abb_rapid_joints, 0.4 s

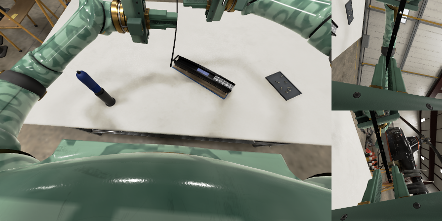R joints 98 31 -94 65 -16 71 152, 620 -35 290, -6 100 1, 0 -1 100, 20. L joints 66 39 -52 105 146 -48 41, 503 6 290, -1 -100 0, 0 0 100, 6. Torso joints 233. Base. Camera 168 3 480, 36 2 -93, 7 -100 0
T_ROB_R: MoveAbsJ [98.2,31.0,-94.0,64.7,-15.8,70.9,151.6], vmax, fine, tool0;
T_ROB_R: g_MoveTo 19.7;
T_ROB_L: MoveAbsJ [66.4,39.0,-52.4,105.2,146.1,-47.8,40.7], vmax, fine, tool0;
T_ROB_L: g_MoveTo 6.3;
Set_torso [233.0];
Set_base [0.0,0.0,0.0];

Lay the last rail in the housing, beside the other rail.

T_ROB_R: MoveAbsJ [98.2,30.9,-94.0,65.0,-15.6,70.4,151.8], vmax, fine, tool0;
T_ROB_L: g_MoveTo 0.0;
Set_base [0.0,0.2,0.0];
